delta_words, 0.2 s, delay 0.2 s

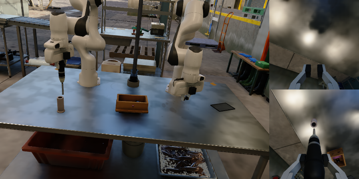R -378 400 1161, 1 100 -1, 38 0 93, 34. L 330 510 1091, 0 100 0, 89 0 45, 14. Camera 1460, 3 40 91, 100 -9 0

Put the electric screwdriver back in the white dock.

R left 18 down 9 away 2 cw 1 tipleft 1 close 9 L right 0
